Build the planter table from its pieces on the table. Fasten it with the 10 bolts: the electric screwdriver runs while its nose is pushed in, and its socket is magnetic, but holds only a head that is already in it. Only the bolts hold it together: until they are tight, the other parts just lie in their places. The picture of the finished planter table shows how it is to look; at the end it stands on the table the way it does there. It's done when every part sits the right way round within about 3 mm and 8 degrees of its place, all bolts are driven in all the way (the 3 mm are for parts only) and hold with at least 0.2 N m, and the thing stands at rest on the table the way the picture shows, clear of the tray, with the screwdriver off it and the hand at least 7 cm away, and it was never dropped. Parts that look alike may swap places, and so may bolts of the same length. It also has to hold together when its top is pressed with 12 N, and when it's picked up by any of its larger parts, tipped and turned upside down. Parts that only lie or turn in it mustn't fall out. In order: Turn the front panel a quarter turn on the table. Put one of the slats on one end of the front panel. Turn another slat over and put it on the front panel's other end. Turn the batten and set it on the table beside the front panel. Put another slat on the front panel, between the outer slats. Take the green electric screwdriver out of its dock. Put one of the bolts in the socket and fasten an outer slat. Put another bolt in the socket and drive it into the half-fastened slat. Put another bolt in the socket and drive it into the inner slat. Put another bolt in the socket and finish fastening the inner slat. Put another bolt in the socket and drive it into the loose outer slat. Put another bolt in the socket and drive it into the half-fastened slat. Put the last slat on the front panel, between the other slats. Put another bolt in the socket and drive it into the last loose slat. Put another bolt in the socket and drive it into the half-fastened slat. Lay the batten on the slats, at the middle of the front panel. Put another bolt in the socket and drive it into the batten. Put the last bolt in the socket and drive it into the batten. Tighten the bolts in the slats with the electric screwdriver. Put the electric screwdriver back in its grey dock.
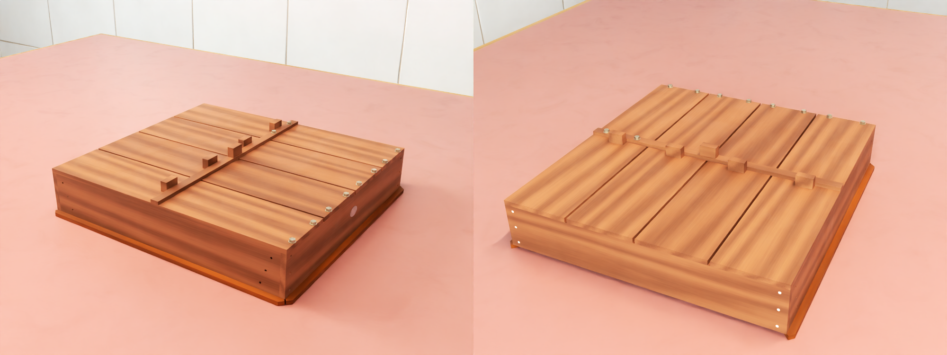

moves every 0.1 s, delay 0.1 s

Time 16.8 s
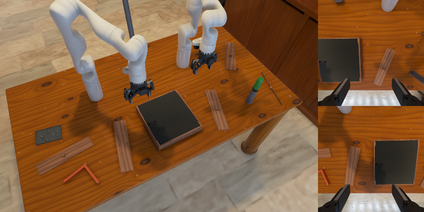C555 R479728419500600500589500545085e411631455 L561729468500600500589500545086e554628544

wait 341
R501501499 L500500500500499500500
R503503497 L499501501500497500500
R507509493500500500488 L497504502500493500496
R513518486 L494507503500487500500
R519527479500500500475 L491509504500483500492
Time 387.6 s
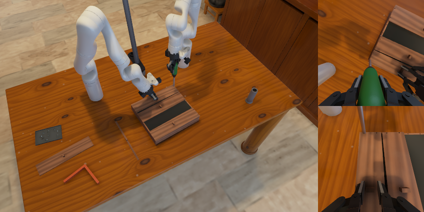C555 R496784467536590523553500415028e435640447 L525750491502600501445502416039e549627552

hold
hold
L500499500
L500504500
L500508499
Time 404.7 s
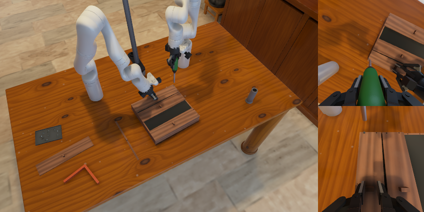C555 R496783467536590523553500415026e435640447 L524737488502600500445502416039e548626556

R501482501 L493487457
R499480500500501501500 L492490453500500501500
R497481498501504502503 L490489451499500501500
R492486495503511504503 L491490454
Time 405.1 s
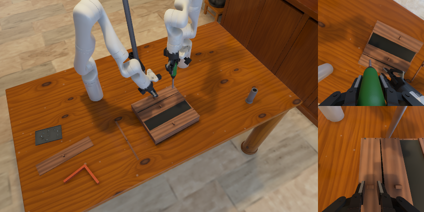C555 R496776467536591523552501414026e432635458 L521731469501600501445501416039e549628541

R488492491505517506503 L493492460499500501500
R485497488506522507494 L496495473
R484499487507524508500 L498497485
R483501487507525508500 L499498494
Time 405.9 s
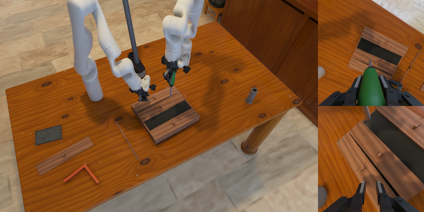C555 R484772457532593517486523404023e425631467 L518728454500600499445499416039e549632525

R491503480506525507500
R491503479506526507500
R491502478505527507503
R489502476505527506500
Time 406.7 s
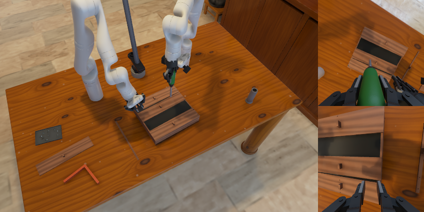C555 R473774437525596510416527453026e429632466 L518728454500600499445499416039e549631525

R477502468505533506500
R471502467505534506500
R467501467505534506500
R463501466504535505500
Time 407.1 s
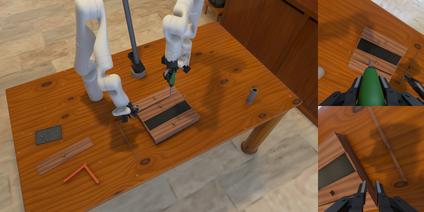C555 R462775423521598506402521502019e432634464 L518728454500600499445499416039e549631525

R460502466504535504500
R458503467503535504500
R457503470503535504497e510508485
R456502474503534504500
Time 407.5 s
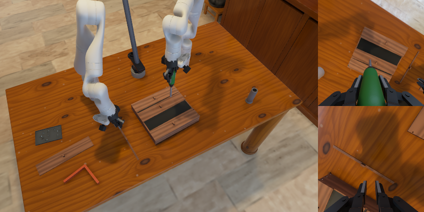C555 R445776409517598502416514553019e434636458 L518728454500600499445499416039e549631526

R454502478503534503500
R451503481502534503500
R450503484502533503500
R451501487501533502500
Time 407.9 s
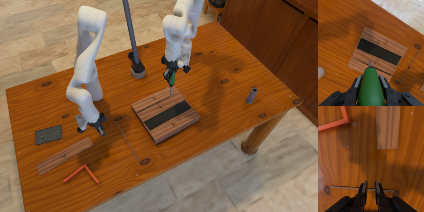C555 R424777400513599498453508588016e436639450 L518728454500600499445499416039e549631526

R451501489501534502497
R450502494501535501500
R449501497500536501506e496508480
R451501499499537501500
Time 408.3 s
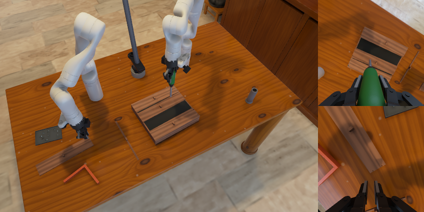C555 R402777396509599494504506600012e434642441 L518728454500600499445499416039e549631526

R453501500499536501500
R455502502500536500500
R459502504499536499500
R463503506499536499500
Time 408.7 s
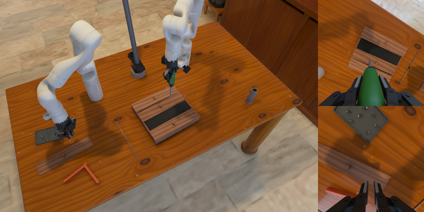C555 R382778396504599489556507583012e431645433 L518728454500600499445499416039e549631526

R465502508498537498503
R467502509497537498500e491509482
R470502510497536498497
R474502510497535497500
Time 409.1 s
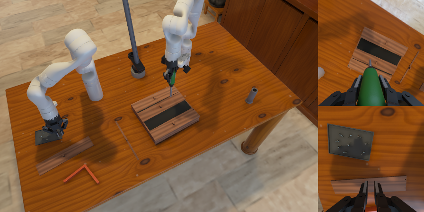C555 R367779400500599485591506540016e427649425 L518728454500600499445499416039e549631526

R475502510497535497500
R478505511497533497500
R481508510497529497500
R488515507498520498500
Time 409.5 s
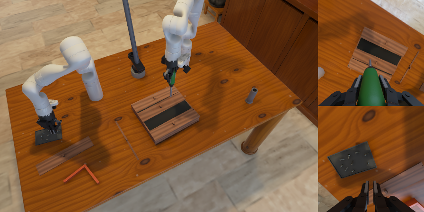C555 R357780405496598481599502490008e422652418 L518728454500600499445499416039e549631526

R493522504498510499500
R497524502499504500500e488518478
R500523501
R502517500500500500500
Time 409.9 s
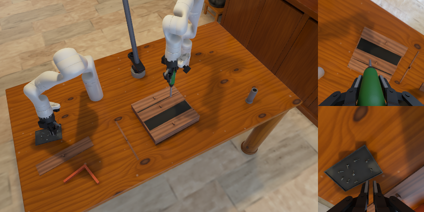C555 R354789406494598480597500475008e416658410 L518728454500600499445499416039e549631526

R500509501
R500503500
hold
hold
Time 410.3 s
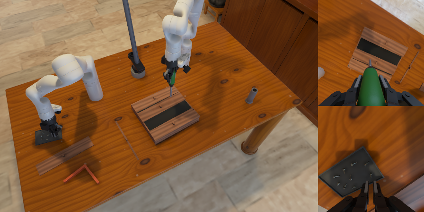C555 R354793406494598480597501475008e414662406 L518728454500600499445499416039e549631526

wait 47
R500501500
R500503500
R500505500
R499508500
R499510500
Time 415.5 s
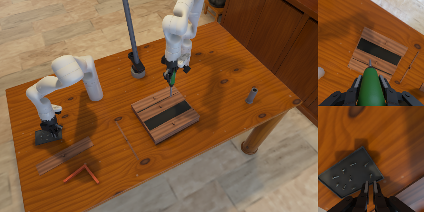C555 R354794406494598480597501475008e414663405 L518728454500600499445499416039e549631525

R499509499
R500506499
R500503499
R500502500
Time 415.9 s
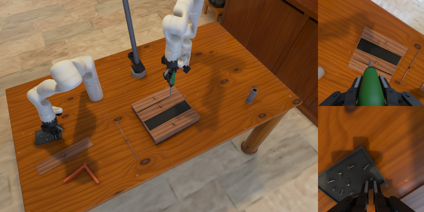C555 R354798406494598480597501475008e412667402 L518728454500600499445499416039e549631526

hold
hold
R500501500500500500495
hold
hold
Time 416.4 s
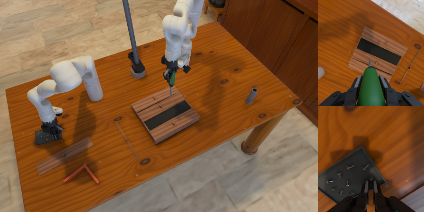C555 R354798406494598480597500475008e412667401 L518728454500600499445499416039e549632525

hold
hold
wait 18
R500499500
R500497501
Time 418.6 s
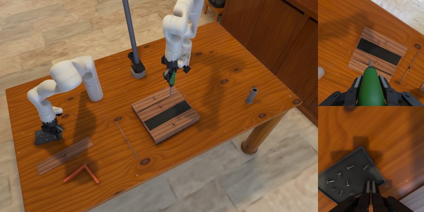C555 R354798406494598480597500475002e412667401 L518728454500600499445499416039e549632525

R499497502
R498500504
R498502503
R499502501500500500506
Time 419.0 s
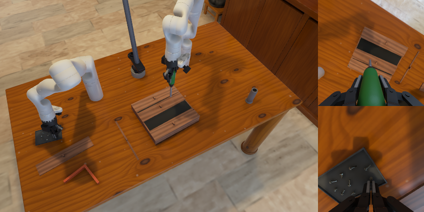C555 R353798407494598480597501475002e411666402 L518728454500600499445499416039e549632525

hold
R500501500501500500500
R500501500504500499497e508508495
R500501500508500497500e515515491
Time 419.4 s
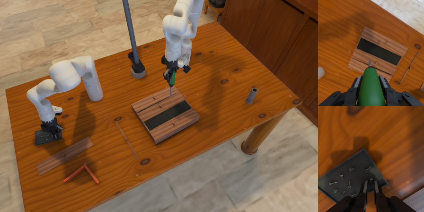C555 R353798407495598481597500475012e411667401 L518728454500600499445499416039e549632525

R500501500510500497500
R499502501508500498500
Re501502499
R500501500502500500500
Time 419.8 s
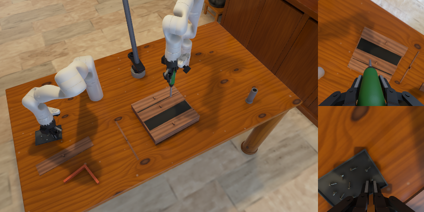C555 R353799407498600492597500475007e416672398 L518728454500600499445499416039e549631525

hold
hold
hold
R500501500499500500495
hold
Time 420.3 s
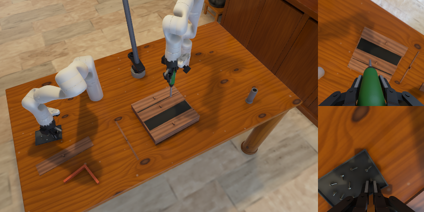C555 R353799407498600494597501475007e416672398 L518728454500600499445499416039e549632525

hold
hold
hold
hold
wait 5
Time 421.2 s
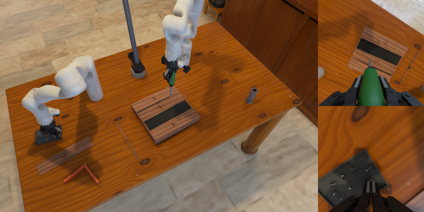C555 R353799407498600493597500475002e416672398 L518728454500600499445499416039e549632525

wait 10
R500500500
R500498500
R500492500
R500483499
R502477499501497500500
R505476497502492499500
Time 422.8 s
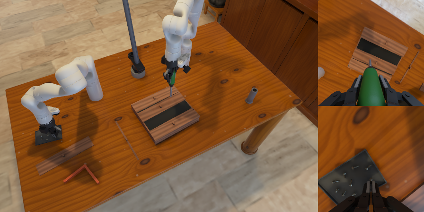C555 R353795407498600493597500475002e417669401 L518728454500600499445499416039e549632525

R511479496503486499500
R518486493505477498500
R522493490506470497500
R525496489506466495500
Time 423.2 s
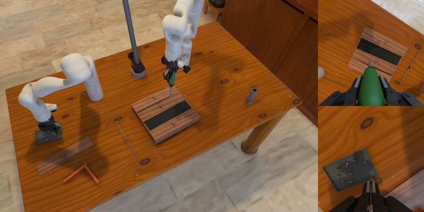C555 R358786405500600497600499496002e422662408 L518728454500600499445499416039e549632525

R528498489506465494500
R531498490505465494500
R534498490504465493500
R535498491503466492500e508497506
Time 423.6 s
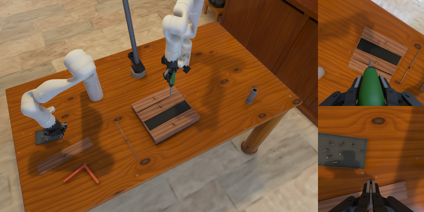C555 R370785401507599508588490546002e426660411 L518728454500600499445499416039e549632525

R536498492503466491500
R538499495503466490500
R539498496502466489500
R540498497501466488500
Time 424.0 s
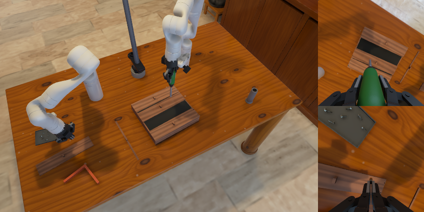C555 R385784397513597518551478583002e429658414 L518728454500600499445499416039e549632525

R540497498500467487500
R541497501500467486500
R542495504500468485500
R542496507500468485500
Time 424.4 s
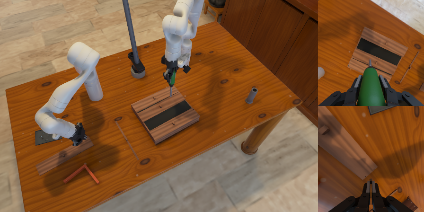C555 R403783397520594527499472596002e429656416 L518728454500600499445499416039e549631525

R542496508499469484500e501498503
R542498509498469483500
R541498510498470482500
R539498512497470481500
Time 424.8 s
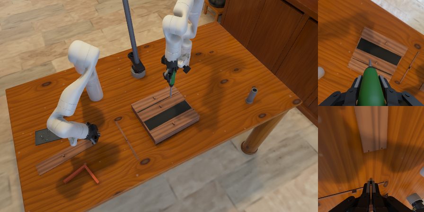C555 R422781400526589537449480583002e429655418 L518728454500600499445499416039e549632525

R537498514497471480500
R535497517496473480500
R532497518496474481500
R530496517496475481500
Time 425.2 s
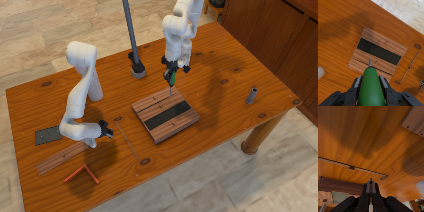C555 R438780406532583546415504552002e427654417 L518728454500600499445499416039e549631525

R528496516496476480500
R526497517496478480500e496502496
R524497518495479480500
R523497518495479480500
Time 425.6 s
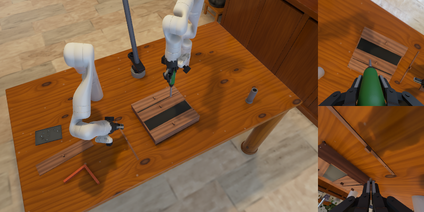C555 R450779413537576553407532517002e425655416 L518728454500600499445499416039e549631526

R521497517495480480500
R520497517495480479500
R519497516494481479500
R519497515494481479500
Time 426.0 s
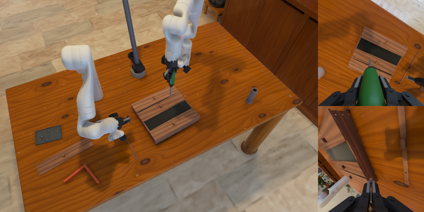C555 R460778421541569560421559485002e423656414 L518728454500600499445499416039e549631526

R520498513494482478500
R521497511494482478500
R521497510494483478500
R521498511493483477500
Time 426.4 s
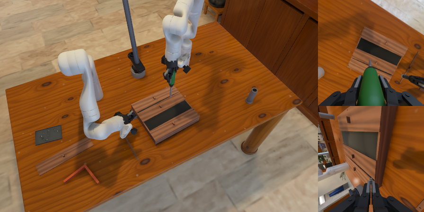C555 R469777427544561566451578460002e420659410 L518728454500600499445499416039e549631526

R522498510493484476500
R523498508493485475500e497514487
R524497508492485475500
R525498507492485474500
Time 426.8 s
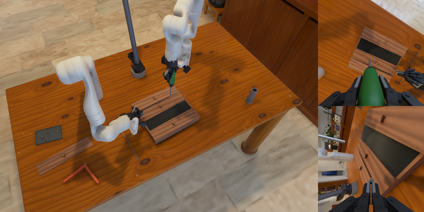C555 R478776431547553571493582443002e419665405 L518728454500600499445499416039e549631526

R527498507491486474500
R527498507492487473500
R528497506491487473500
R528497506491488473500
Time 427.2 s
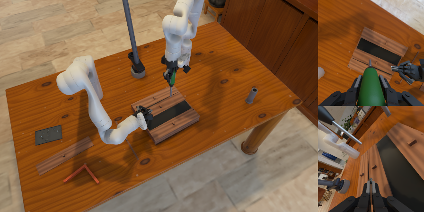C555 R490775434550543575537568436002e418673398 L518728454500600499445499416039e549631526

R529495506491489472500
R529496506491489472500
R529497506491490473500
R529497508491492474500
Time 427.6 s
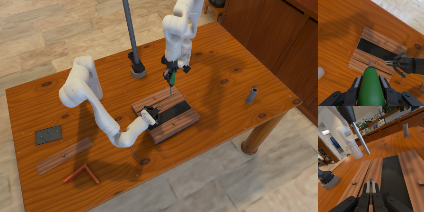C555 R502773436551533579571536439002e418684392 L518728454500600499445499416039e549631526

R527497511492494477500
R524497516495496484500
R521498520497498491500e513507500
R516499521
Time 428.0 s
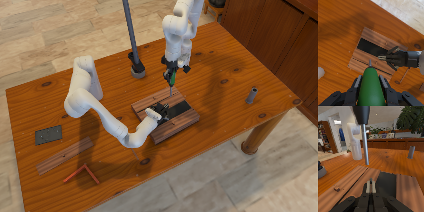C555 R514772441552525581583503445002e421694388 L518728454500600499445499416039e549631526

R511500517
R506500510
R502500505500500500500
R500501501
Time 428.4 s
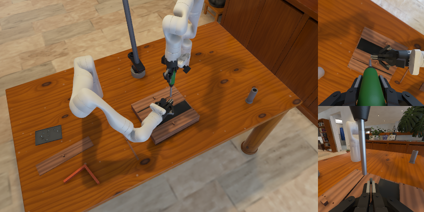C555 R520772448553525581584500445002e425694389 L518728454500600499445499416039e549632525

hold
hold
R500500500
hold
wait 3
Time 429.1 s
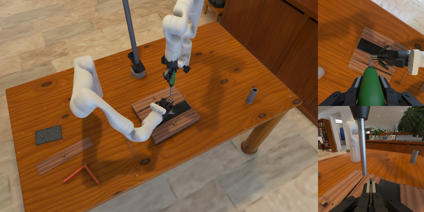C555 R520772449553525581584500445002e425694389 L518728454500600499445499416039e549632525

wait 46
L501500499
L503501498
L505501496
L505501495
L504501495
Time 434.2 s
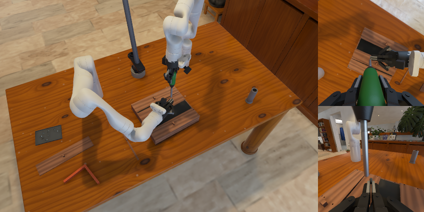C555 R520772449553525581584500445002e425694389 L519728453500600499445499416039e549632525

L503502497
L502502499
L501502500
L501502500
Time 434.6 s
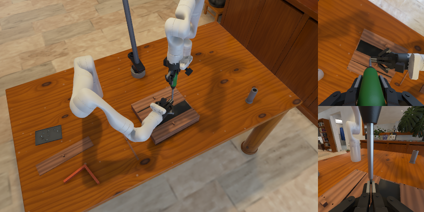C555 R520772449553525581584500445002e425694389 L521730451500600499445499416039e549632524

L500501500500502500500
R500499500 L500501501500514500500e511502496
L499500502500528500500e521504492
L500500502501534500500e525506490
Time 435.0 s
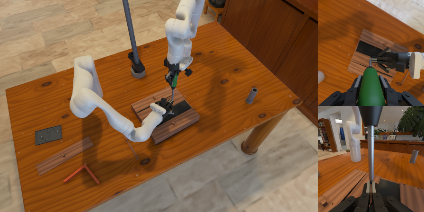C555 R520772449553525581584500445002e425694389 L521730451500600499438499422039e551632523

L500500501501535501500e527508488
L501501501501536501500e531510485
L501500501501535500500e533513483
L501500501501524500500
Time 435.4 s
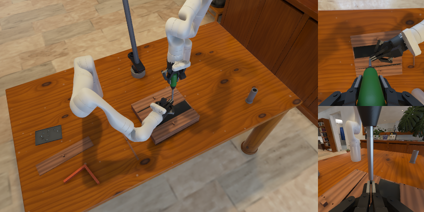C555 R520772449553525581584500446002e426694389 L521730452499600499407499464039e563635519

L501500500
L500501500500489500500e492497504
L499501500500472499500e477491511
L499500500500464499500e469489515
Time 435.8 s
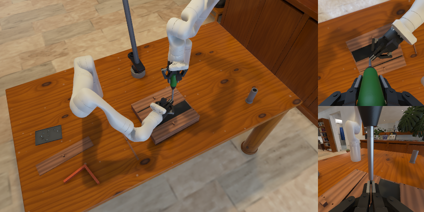C555 R520772449553525581584500445002e425694389 L521730452498600500402498478039e567637516

L500500499500464500500e469490513
L500501499500465500500e472493511
L500501500500466499500e475495509
L500501500500475499500
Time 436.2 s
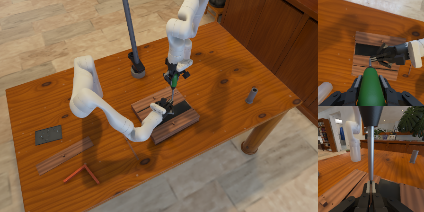C555 R520772449553525581584500445002e425694389 L521730452498600499428498431039e555633522

L500501500500489500500e492499501
hold
hold
hold
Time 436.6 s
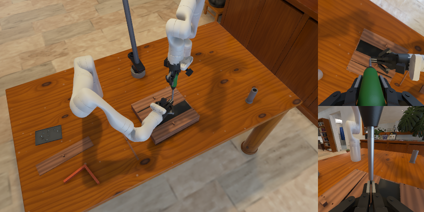C555 R520772449553525581584500445002e425694389 L521730451499600499445498416039e550632524

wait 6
L500501500
L500500500500502500500
L500500500500513500500e508502495
L500501500501527500500e518504491
